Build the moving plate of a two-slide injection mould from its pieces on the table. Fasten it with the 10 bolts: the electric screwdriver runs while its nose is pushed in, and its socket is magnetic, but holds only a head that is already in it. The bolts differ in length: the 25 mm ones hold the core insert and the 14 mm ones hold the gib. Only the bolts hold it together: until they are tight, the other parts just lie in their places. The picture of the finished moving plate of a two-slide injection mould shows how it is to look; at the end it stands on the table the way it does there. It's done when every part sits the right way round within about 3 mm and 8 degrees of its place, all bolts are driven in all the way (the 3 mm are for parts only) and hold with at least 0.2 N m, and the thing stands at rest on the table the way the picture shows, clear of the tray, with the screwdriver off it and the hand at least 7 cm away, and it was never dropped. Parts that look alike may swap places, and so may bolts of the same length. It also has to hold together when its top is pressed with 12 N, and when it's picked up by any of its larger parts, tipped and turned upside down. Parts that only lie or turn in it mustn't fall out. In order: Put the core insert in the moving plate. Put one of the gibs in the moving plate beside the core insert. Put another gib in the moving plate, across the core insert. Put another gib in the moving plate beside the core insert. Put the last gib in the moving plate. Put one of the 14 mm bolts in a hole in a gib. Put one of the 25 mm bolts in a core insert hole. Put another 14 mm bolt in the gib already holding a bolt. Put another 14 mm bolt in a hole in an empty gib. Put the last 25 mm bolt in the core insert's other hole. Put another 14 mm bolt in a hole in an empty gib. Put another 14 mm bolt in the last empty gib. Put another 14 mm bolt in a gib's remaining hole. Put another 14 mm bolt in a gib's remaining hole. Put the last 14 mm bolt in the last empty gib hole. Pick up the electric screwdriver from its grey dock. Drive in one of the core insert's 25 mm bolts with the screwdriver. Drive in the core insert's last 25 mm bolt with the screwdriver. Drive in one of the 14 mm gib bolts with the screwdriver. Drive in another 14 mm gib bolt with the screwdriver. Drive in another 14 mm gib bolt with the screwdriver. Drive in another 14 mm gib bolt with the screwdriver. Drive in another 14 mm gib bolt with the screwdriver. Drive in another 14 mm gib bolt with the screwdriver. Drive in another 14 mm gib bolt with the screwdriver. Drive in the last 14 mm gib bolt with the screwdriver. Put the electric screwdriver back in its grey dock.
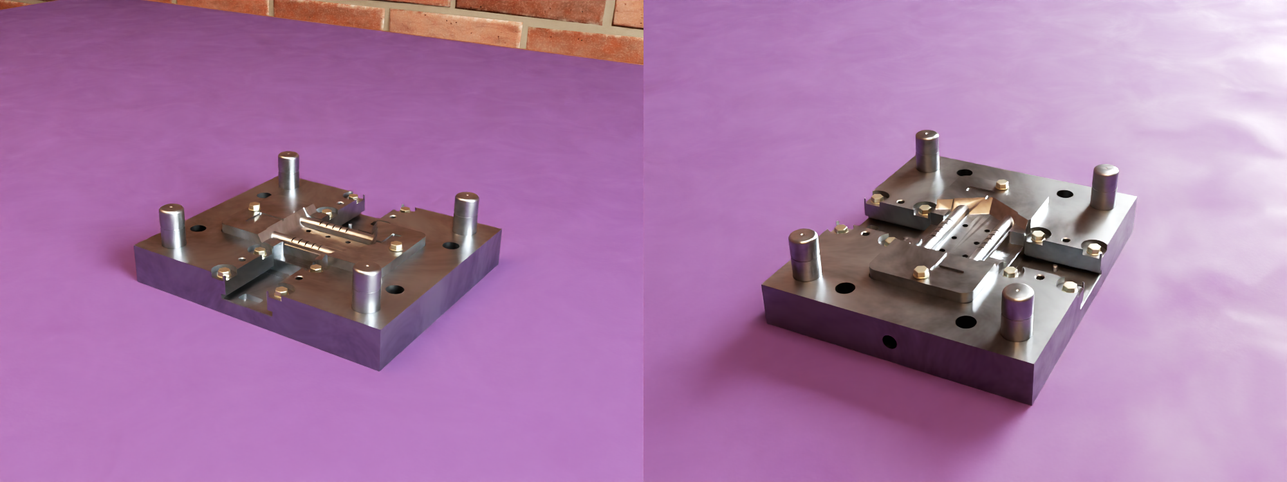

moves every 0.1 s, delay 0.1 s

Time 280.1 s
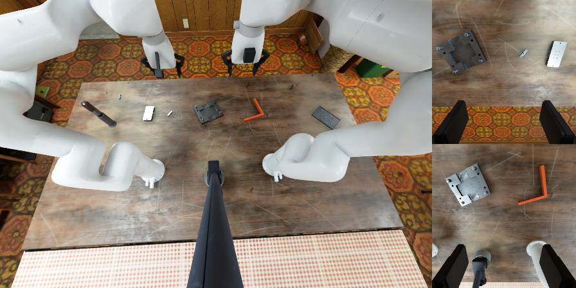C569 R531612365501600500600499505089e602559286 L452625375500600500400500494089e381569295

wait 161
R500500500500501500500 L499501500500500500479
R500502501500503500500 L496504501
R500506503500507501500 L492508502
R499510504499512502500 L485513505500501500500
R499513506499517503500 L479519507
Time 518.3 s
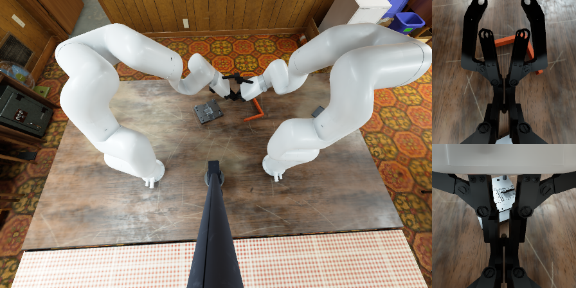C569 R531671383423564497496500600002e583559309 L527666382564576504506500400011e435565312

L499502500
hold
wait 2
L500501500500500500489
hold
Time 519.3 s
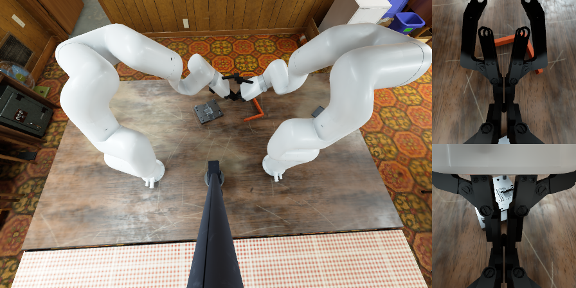C569 R531672383423564497496500600002e583559309 L527666382564576504506500400006e435565312

hold
hold
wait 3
Le494501506
hold
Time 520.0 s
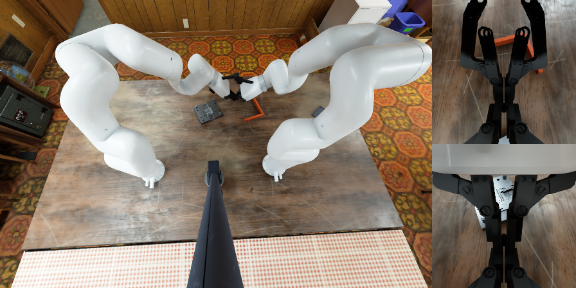C569 R531672383423564497496500600002e583559309 L526666382564576504506500400006e434565313

hold
hold
L501500500
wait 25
R500499500500500500514
R500499500500500500503
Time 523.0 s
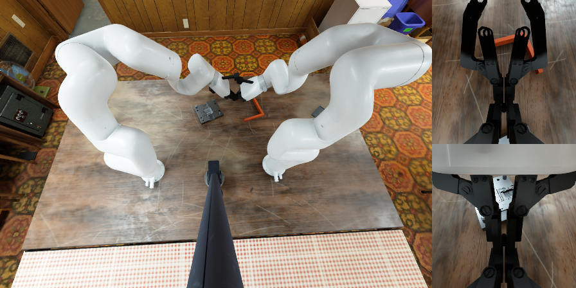C569 R531671383423564497496500600002e583559309 L527666382564576504506500400006e434565313

hold
L499500501
R502499500 L497499500
R506496500 L496496500
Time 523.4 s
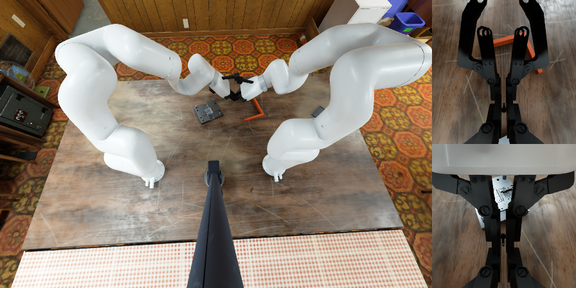C569 R531671383423564497495500600008e583559309 L526666382564576504506500400006e434565313

R512493501 L496495500
R516489500 L494495500500500501500
R522487500499500499500 L489499499499500503500
R529485501499500498500 L483502498500500505500
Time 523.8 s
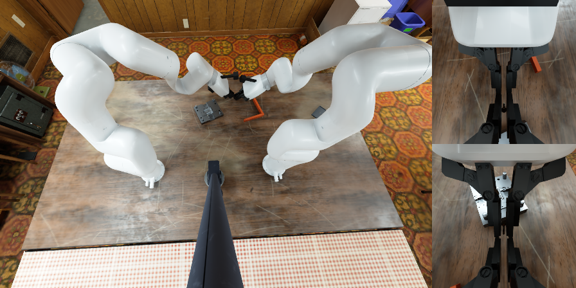C569 R537668382423564497496500600008e584558304 L524664382564577504506500400006e433563311

R533486500499500496510 L477508497500500508500
R539490499499501494500 L472515496499500510500
R543495496498501491500 L470518497499500512500
R549502495497501488500 L471521496499500512500
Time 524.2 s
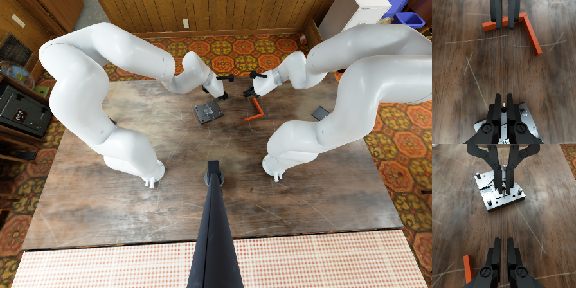C569 R552663382428569497497501600011e585557298 L514668381554584503506500400006e432562308

R552506494497501487500 L476518498500500510500
R555509492497502486500 L482517500500500506500
R556509492497502485500 L491514500500500503500
R557510493497502485500 L496510499500500502500
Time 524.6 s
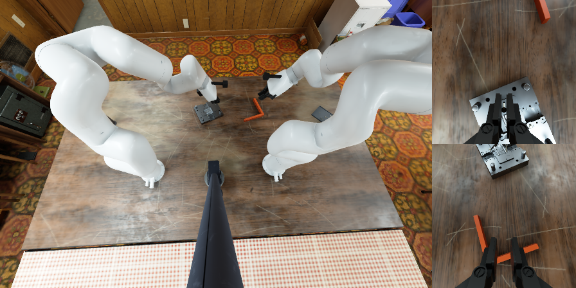C569 R574665379442582496501505600018e586557295 L505676380543590503506500400006e432562309

R557509493498502485500 L500506499
R556507493498503485500 L501504500
R554506494498503485500 L500503501
R554507493498503485500 L500501501
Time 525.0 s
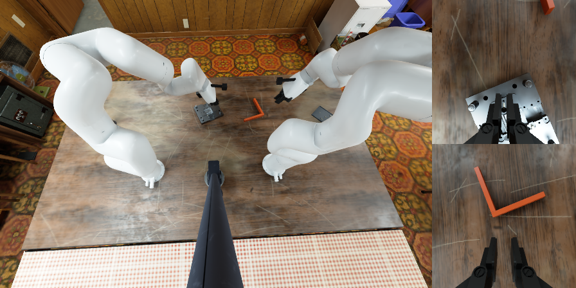C569 R598668376460592495506508600018e587557295 L504679380542591503506500400006e432563310

R555508493498502485500
R555509494498502485500
R554510495498503485500
R556510495499503484500
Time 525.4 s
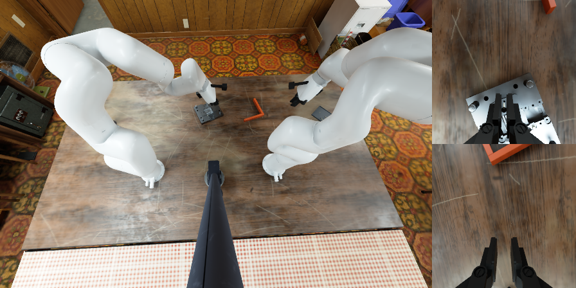C569 R621671374480598494511509599018e589557298 L504679380542591503506501400006e432563310

R555508494499503484500
R554507493499503485500
R556508492500503485500
R555509492500503485500
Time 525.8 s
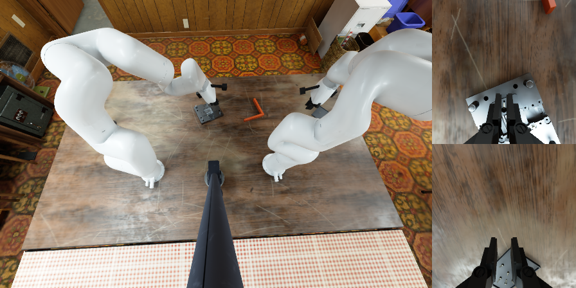C569 R644675371501600493518507598018e593558302 L504679380542591503506501400006e432563310

R554508492500503485500
R551508492500502485500
R549508493501502486500
R540511495501502488500
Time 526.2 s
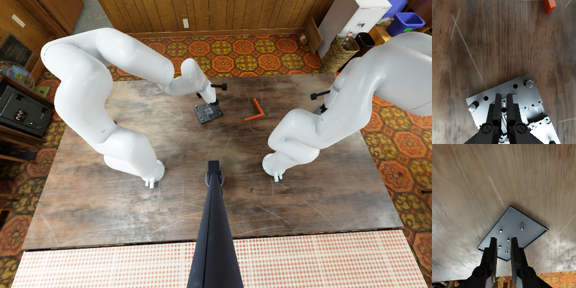C569 R667678367521597492523503597018e598560308 L504679380542591503506501400006e432563310

R531512496500502491500
R521513497500501494500
R513511499501501496500
R505509500
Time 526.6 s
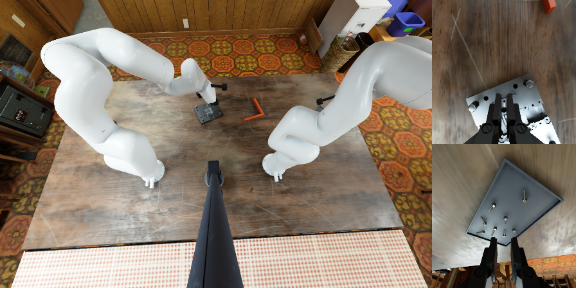C569 R678683365531595492525500597018e602562314 L504679380542591503506501400006e432563310

R501506501500499499500
R500504500
R500503501
R501501500
